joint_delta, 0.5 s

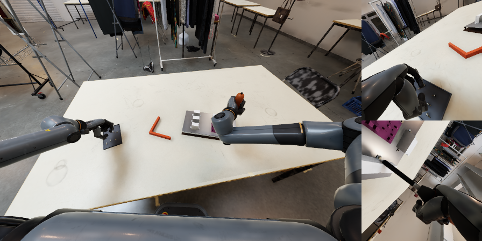R joints 64 64 -98 113 -8 -101 35, 585 -312 178, 26 -96 -8, 96 26 -6, 0, tips 38 58 105, 24 37 70, 6 37 69, -12 33 64. L joints -16 96 -16 117 78 -23 26, 472 404 48, -5 -21 -98, -99 10 3, 3, tips 17 -32 107, 25 -60 109, 6 -44 75, -13 -40 67. Torso joints 609. Base. Camera 127 1 598, 64 2 -77, 4 -100 0

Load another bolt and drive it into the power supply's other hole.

R500500502502501499500500t499502499i500509486m501509488r500511490 L526467474488486478492499t500500500i500501500m500500500r500500500 B500500500
